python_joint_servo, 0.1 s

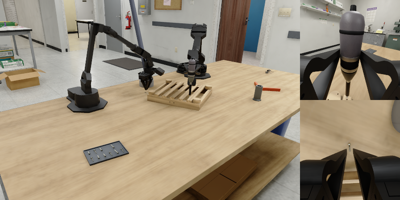R joints 80 14 110 1 56 57, 121 -94 35, -1 1 -100, -39 92 1, 12. L joints 54 30 91 3 -32 -3, 449 -65 204, 60 -80 1, -80 -60 0, 35. Camera 1199 -961 512, -71 59 -37, 64 77 0
right.servo_j([1.403, 0.244, 1.912, 0.020, 0.981, 0.993])
right.gripper.move(0.012)
left.servo_j([0.950, 0.524, 1.591, 0.049, -0.554, -0.045])
left.gripper.move(0.035)

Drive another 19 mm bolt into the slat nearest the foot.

right.servo_j([1.413, 0.259, 1.922, -0.002, 0.958, 1.000])
left.gripper.move(0.025)
